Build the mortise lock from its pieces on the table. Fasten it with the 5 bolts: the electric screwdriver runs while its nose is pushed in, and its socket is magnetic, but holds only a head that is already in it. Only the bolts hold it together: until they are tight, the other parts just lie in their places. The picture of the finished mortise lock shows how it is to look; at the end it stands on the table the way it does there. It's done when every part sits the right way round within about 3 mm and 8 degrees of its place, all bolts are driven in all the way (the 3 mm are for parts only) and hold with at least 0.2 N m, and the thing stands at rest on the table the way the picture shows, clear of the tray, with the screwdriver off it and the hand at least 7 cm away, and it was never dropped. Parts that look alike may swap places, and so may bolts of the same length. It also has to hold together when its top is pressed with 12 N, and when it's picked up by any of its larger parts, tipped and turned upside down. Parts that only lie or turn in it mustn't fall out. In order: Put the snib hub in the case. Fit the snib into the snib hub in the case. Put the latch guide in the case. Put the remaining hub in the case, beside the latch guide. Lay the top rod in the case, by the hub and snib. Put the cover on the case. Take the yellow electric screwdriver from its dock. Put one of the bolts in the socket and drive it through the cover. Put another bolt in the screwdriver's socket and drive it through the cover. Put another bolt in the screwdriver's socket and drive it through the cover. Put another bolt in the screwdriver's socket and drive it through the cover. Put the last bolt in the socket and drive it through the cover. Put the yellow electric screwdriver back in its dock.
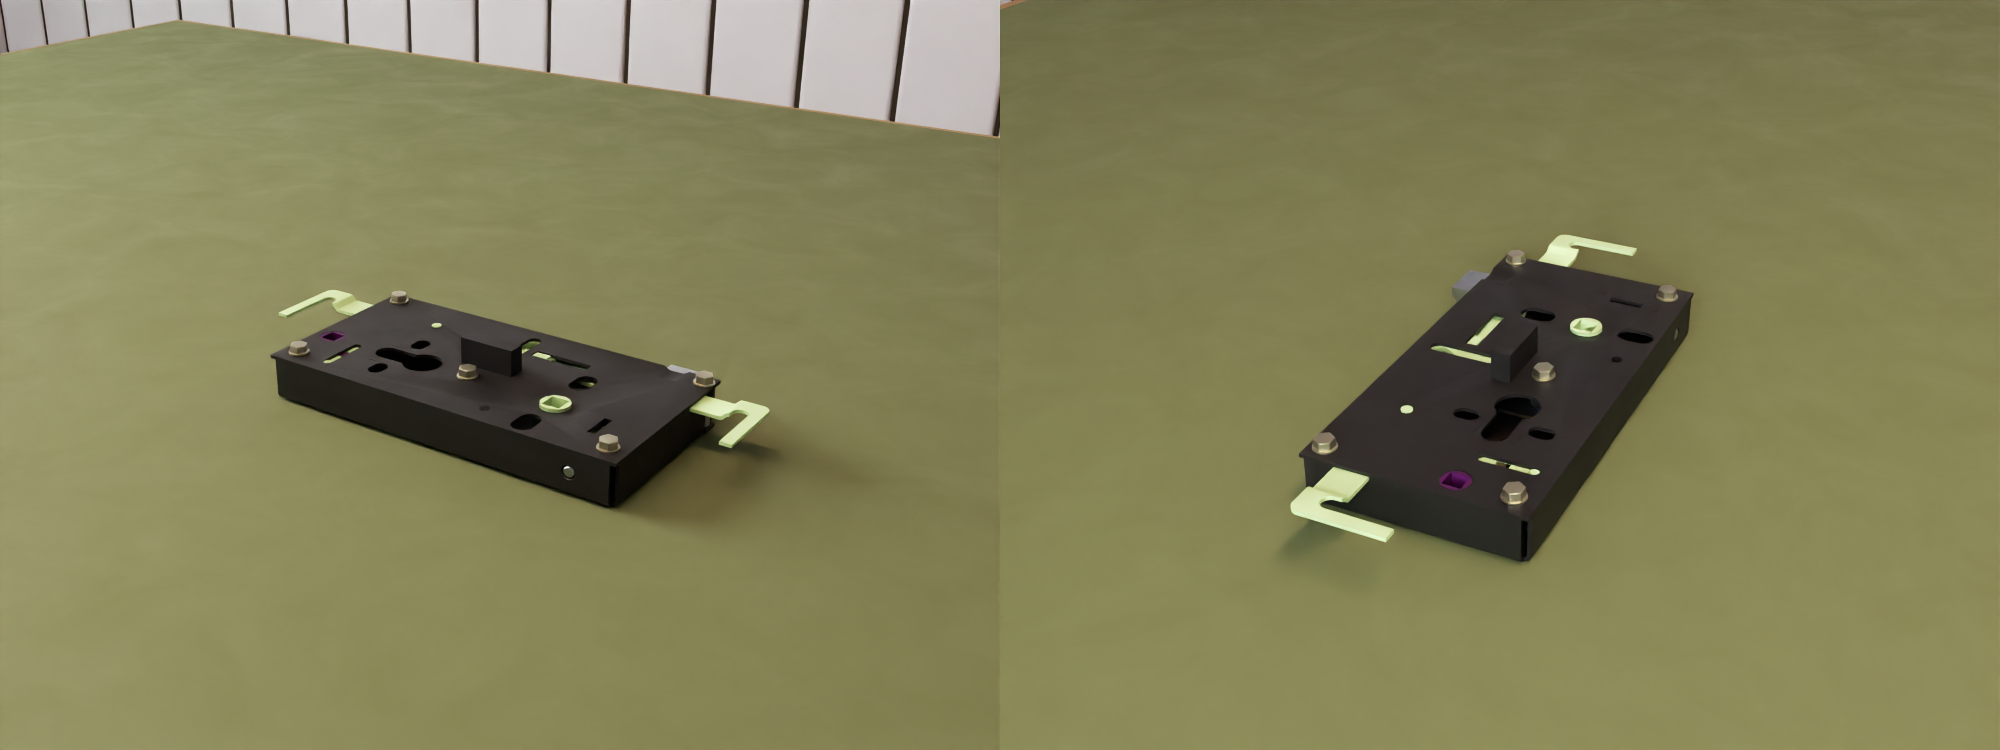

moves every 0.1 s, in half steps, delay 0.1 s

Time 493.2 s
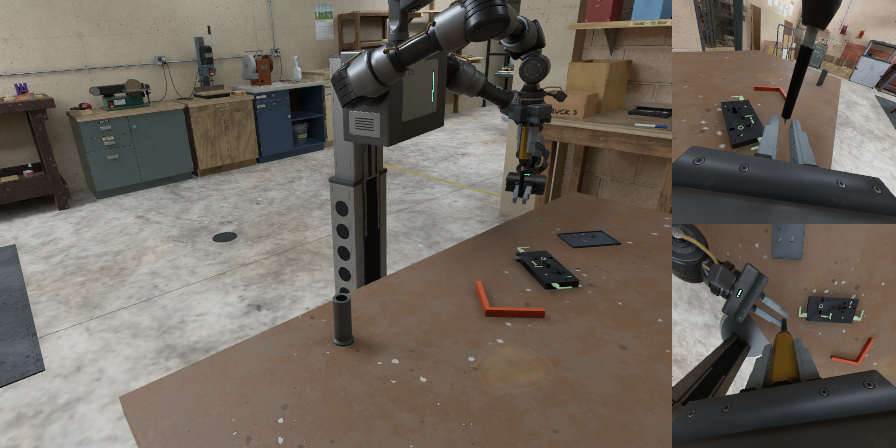C523 R625584560500600500536500407028e578494525 L625621560452521415413500549016e673578674

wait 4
L503498503
L506500508
L507500515
L509500522e505488517
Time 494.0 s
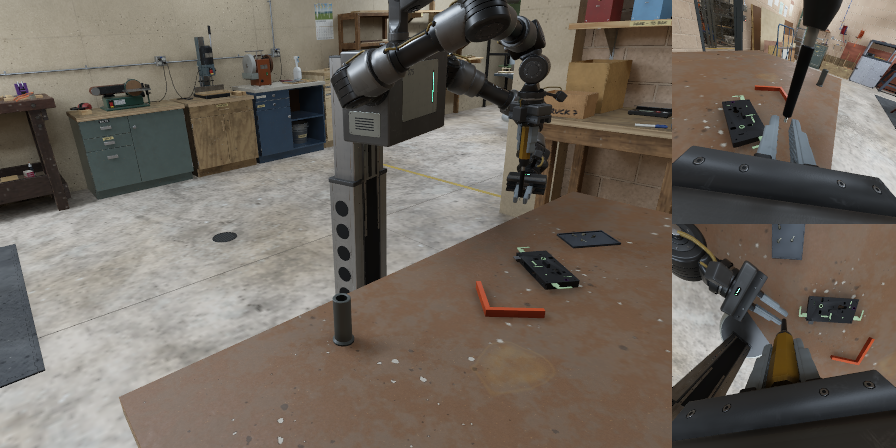C523 R625584560500600500536500407028e578494525 L626621561452521415413500549016e673577675

L521494537
L530490553
R499500496 L527492544504498501500
R501502490 L518498521509498505496
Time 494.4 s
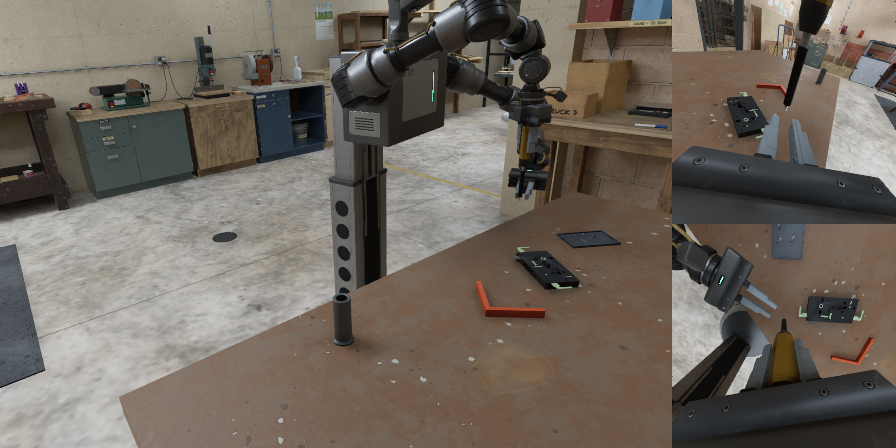C523 R625584560500600500536500407028e578494525 L630620569453522415413500549016e674574682

R508514467 L519508500524492515500
R513526441 L532516492542486526500
R516536419 L543522492557478535500
R520542407e491526467 L549526492566472541500
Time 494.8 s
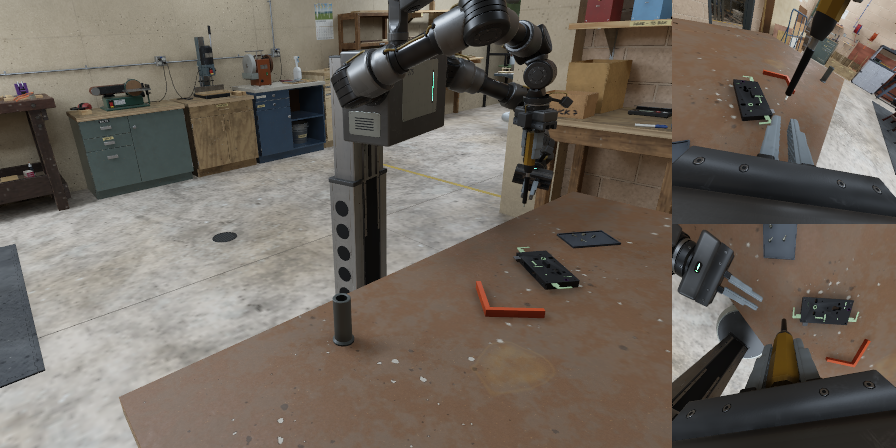C523 R627588552500600500536500407028e578496522 L636622570455533417411479540012e675570684

R520546403 L553528493569466539500
R520544403 L555526494569460539500
R518542409500500500500 L555526494568454537500e515458446
R517540417 L555526494567450532500
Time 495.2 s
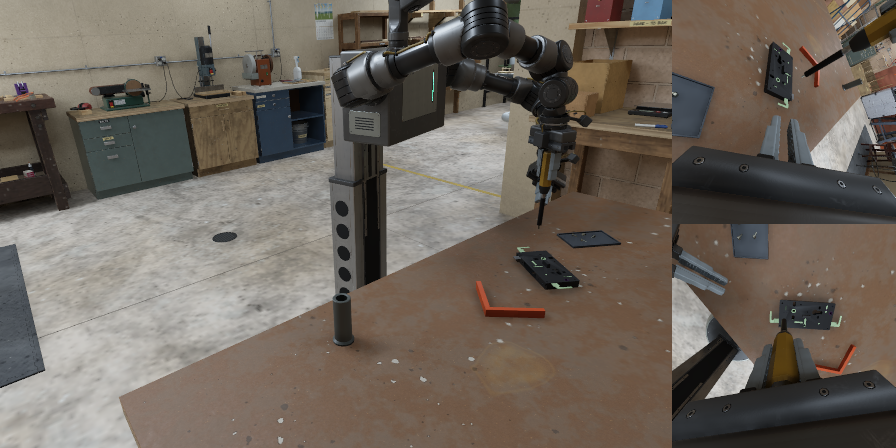C523 R632598531500600500536500407028e576505514 L648628568462561430419442493012e679561675

R515540427 L555526494566446530500
R513542439 L555524494563442527500
R511538457 L551522495558442523500
R507534475 L548520496552444516500
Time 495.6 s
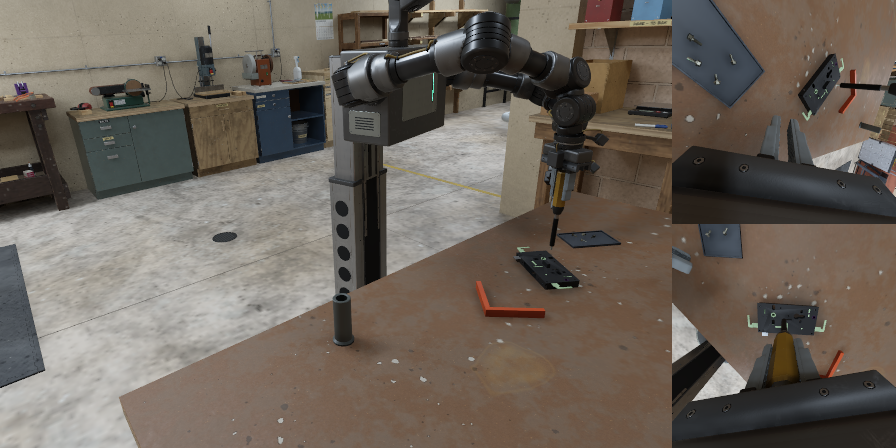C523 R634606519500600500535501406028e577510512 L658633567471579446441441445012e680556665

R502522488 L547520498550440514500
R499512496 L552520497552434510500
L554520496551428505500
R500500500 L554520496549426500500
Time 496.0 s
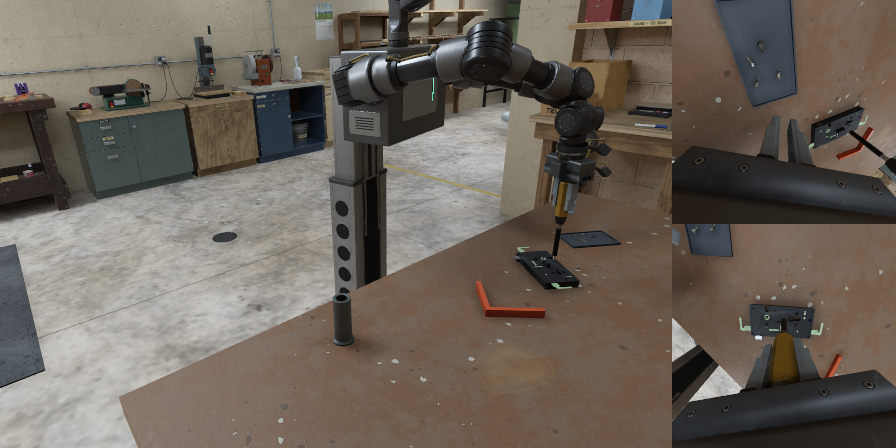C523 R635610516500600500536500407028e578515512 L670637567484594470485467407012e678552646

L556522497546424497500
L556522499543424494500
L549526498535434491500
L541530498527450490500
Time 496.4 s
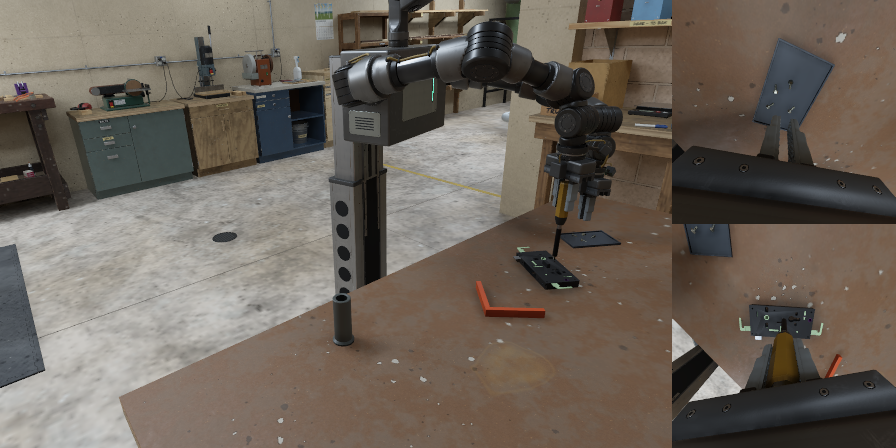C523 R635610516500600500536500407028e578515512 L680641566495599491529492405012e672551631

L530536498515470493500
L520538497508486494500
L513532500
L507518498
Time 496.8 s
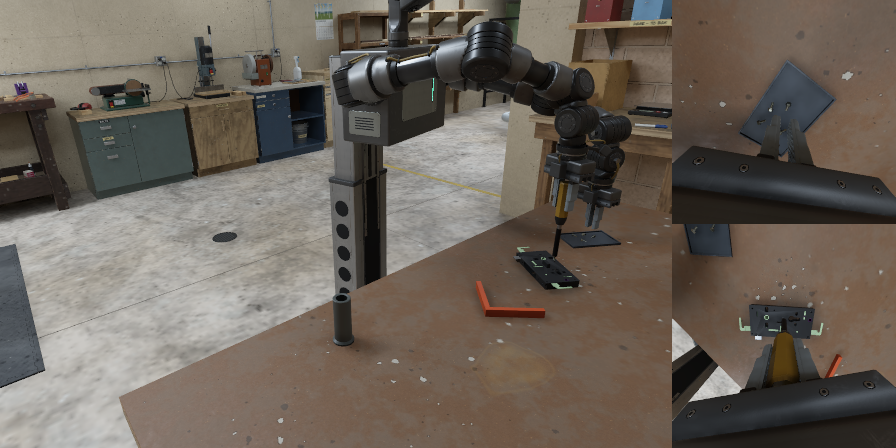C523 R635610516500600500536500407028e578515512 L685649566500600501547501412012e662556616

L503508499
hold
hold
hold
hold
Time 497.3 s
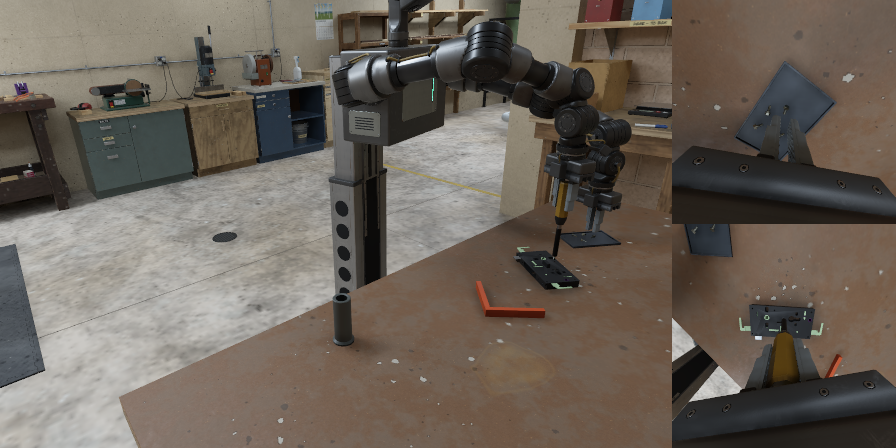C523 R635610516500600500536500407028e578515512 L686650565500600501546500411012e661557615

hold
hold
hold
hold
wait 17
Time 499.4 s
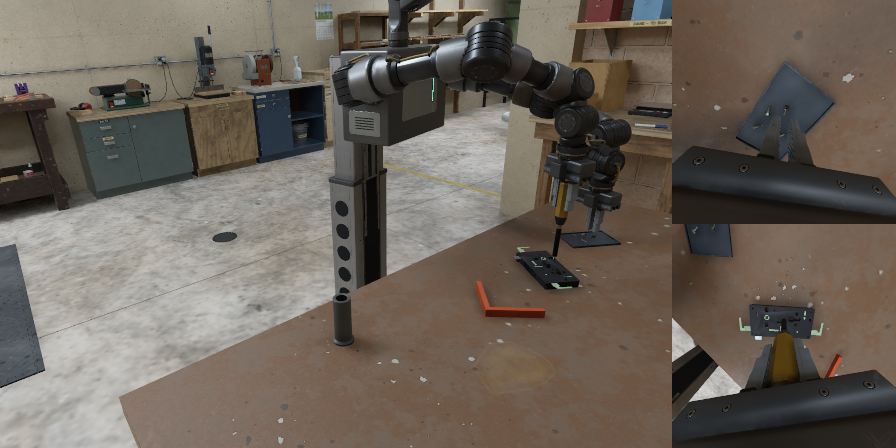C523 R635610516500600500536500407028e578515512 L686650565500600501546500411012e661557615

hold
hold
hold
hold
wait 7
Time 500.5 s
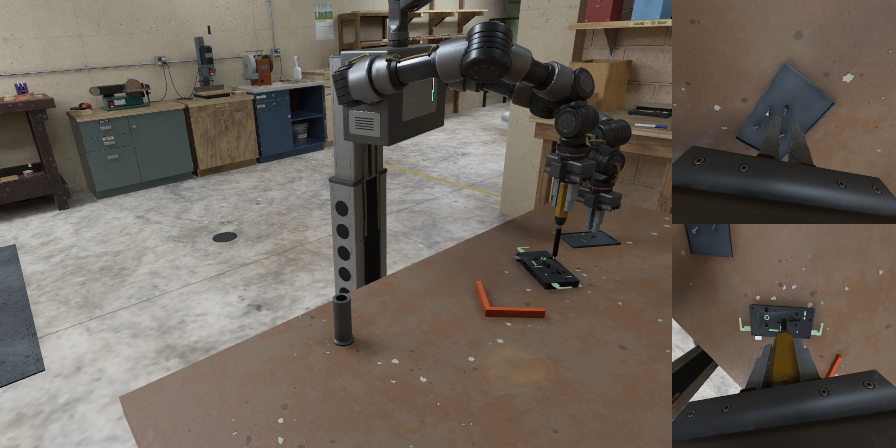C523 R635610516500600500536500407028e578515512 L686650565500600501546500411012e661557615

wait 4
R497500501
R497506503
R496512505
R496516505
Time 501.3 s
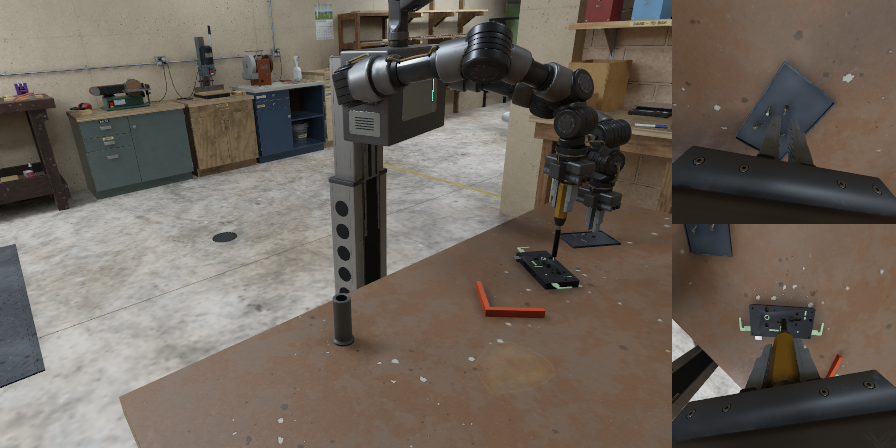C523 R635612517500600500536500407028e578516512 L686650565500600501546500411012e661557615

R497516503
R497512501
R500508500
R500508500
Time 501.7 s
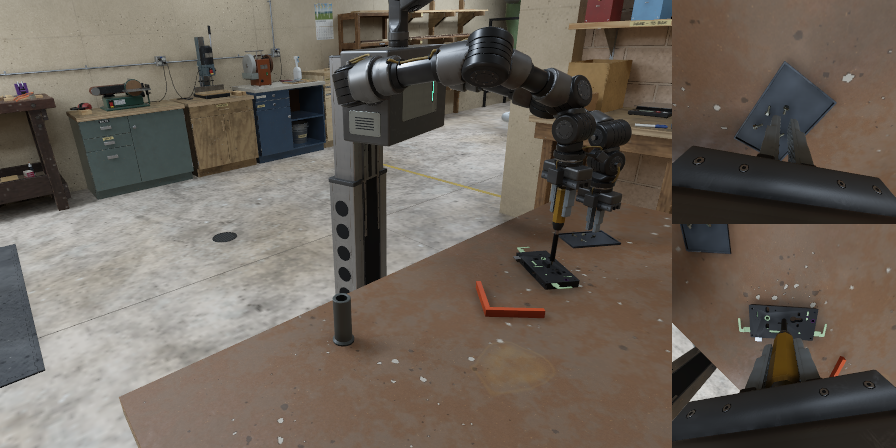C523 R634615517500600500536500407028e578518511 L686650565500600501546500411012e661557615

R500508500
hold
hold
hold
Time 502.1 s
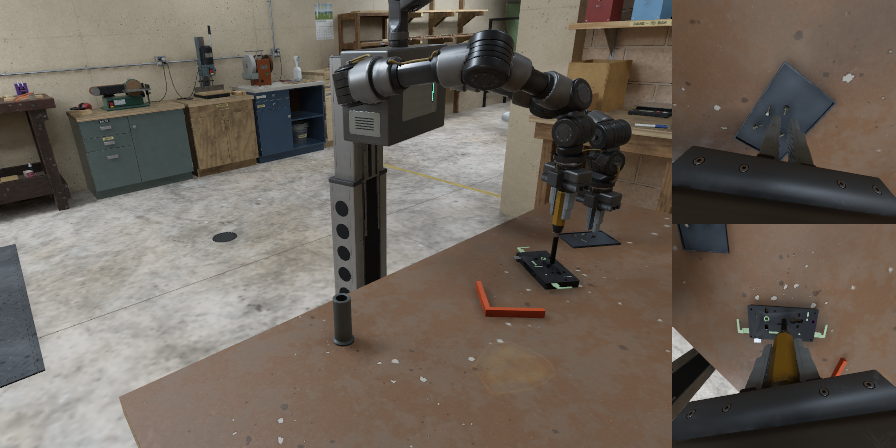C523 R634616517500600500536500407028e579519511 L686650565500600501546500411012e661557615

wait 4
R497500501
R497504501
R499506502
R500508500
R500508500
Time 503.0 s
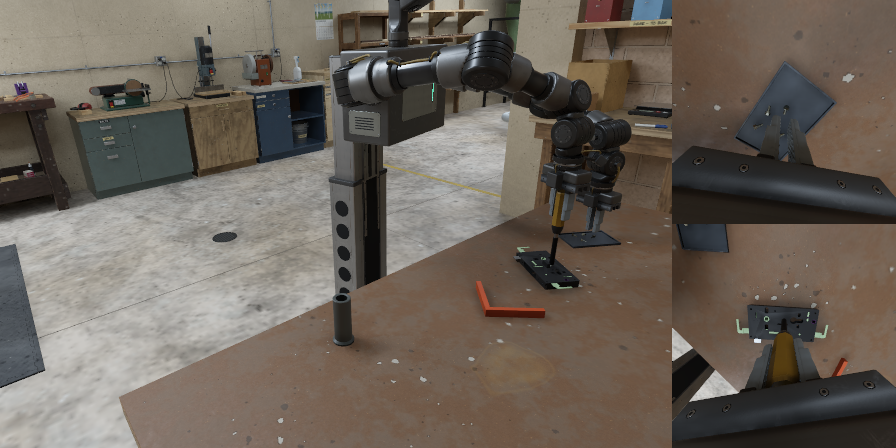C523 R634617517500600500535500407028e579520511 L686650565500600501546500411012e661557615

hold
R500508500
hold
hold
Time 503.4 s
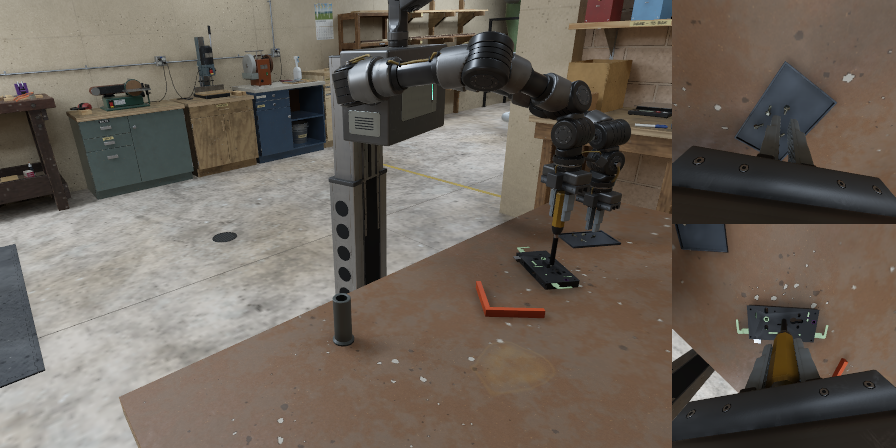C523 R634617517500600500535500406028e579520511 L686650566500600500546500411012e661557615

hold
R499508502
hold
hold
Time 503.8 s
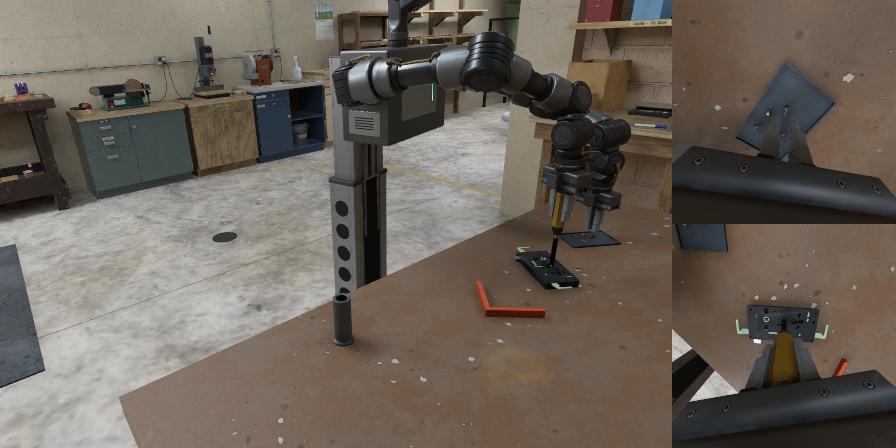C523 R634618517500600500535500406028e579520511 L686650566500600500546500411012e661557615

hold
hold
R500508500
hold
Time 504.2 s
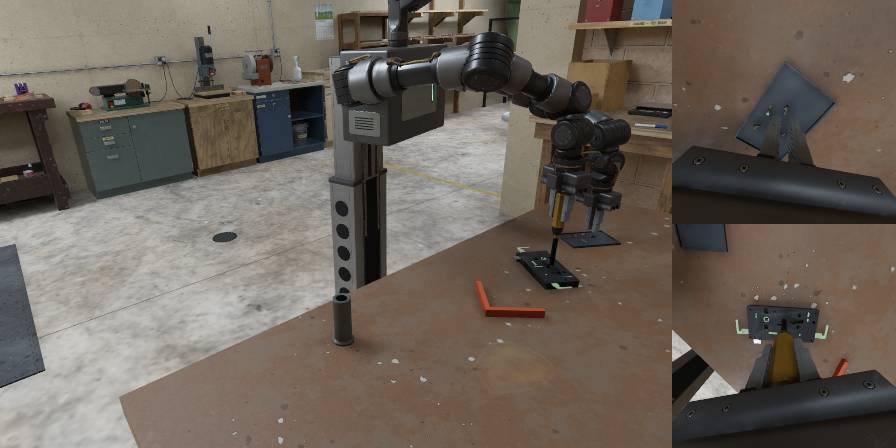C523 R634618517500600500535500406028e579520511 L686650566500600500546500411012e661557615

hold
hold
R500508500
hold
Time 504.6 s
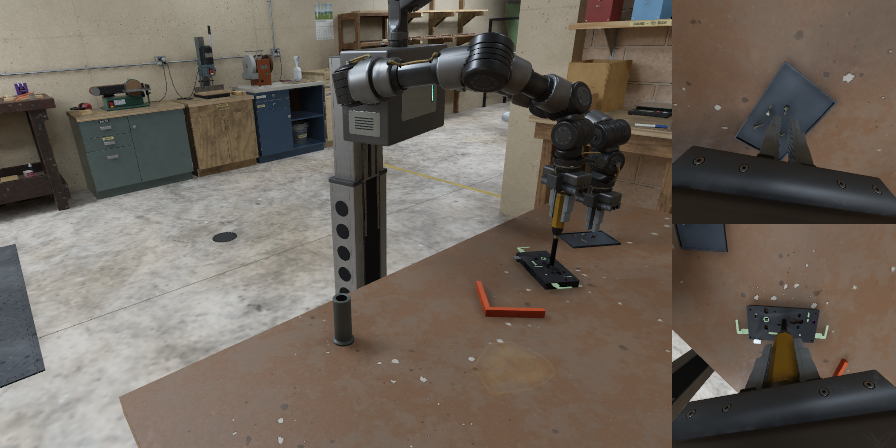C523 R634618517500600500535500406028e579520511 L686650566500600500546500411012e661557615

hold
R499508502
hold
hold
